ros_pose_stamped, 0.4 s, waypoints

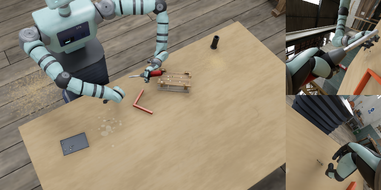R 434 84 40, 3 7 -100, -93 38 0, 6, tips 15 26 90, 15 53 92, 5 37 62. L 482 263 129, 56 -58 -59, -15 63 -76, 0, tips 13 -34 102, 18 -39 103, 5 -34 101. Base. Camera 1260 -231 1492, -44 27 -86, 51 86 0
right_pose: {position: {x: 0.4342, y: 0.0842, z: 0.0404}, orientation: {x: -0.558, y: 0.829, z: 0.023, w: 0.031}}
right_gripper: {position: 0.0062}
right_thumb: {thumb_x: 0.0148, thumb_y: 0.0259, thumb_z: 0.0904}
right_index: {index_x: 0.0148, index_y: 0.0527, index_z: 0.0917}
right_middle: {middle_x: 0.0050, middle_y: 0.0366, middle_z: 0.0622}
left_pose: {position: {x: 0.4824, y: 0.2633, z: 0.1293}, orientation: {x: -0.193, y: 0.871, z: -0.384, w: 0.238}}
left_gripper: {position: 0.0000}
left_thumb: {thumb_x: 0.0129, thumb_y: -0.0344, thumb_z: 0.1020}
left_index: {index_x: 0.0178, index_y: -0.0393, index_z: 0.1031}
left_middle: {middle_x: 0.0045, middle_y: -0.0337, middle_z: 0.1006}
base: {forward: 0.0000, left: 0.0000, turn_left: 0.000}

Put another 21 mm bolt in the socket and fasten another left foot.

right_pose: {position: {x: 0.4347, y: 0.0876, z: 0.0252}, orientation: {x: -0.583, y: 0.813, z: 0.002, w: 0.001}}
right_gripper: {position: 0.0066}
right_thumb: {thumb_x: 0.0143, thumb_y: 0.0258, thumb_z: 0.0912}
right_index: {index_x: 0.0149, index_y: 0.0519, index_z: 0.0916}
right_middle: {middle_x: 0.0050, middle_y: 0.0368, middle_z: 0.0620}
left_pose: {position: {x: 0.4818, y: 0.2633, z: 0.1290}, orientation: {x: -0.192, y: 0.873, z: -0.382, w: 0.236}}
left_thumb: {thumb_x: 0.0081, thumb_y: -0.0547, thumb_z: 0.0929}
left_index: {index_x: 0.0149, index_y: -0.0190, index_z: 0.0905}
left_middle: {middle_x: 0.0046, middle_y: -0.0313, middle_z: 0.0989}
base: {forward: 0.0000, left: -0.0001, turn_left: 0.000}
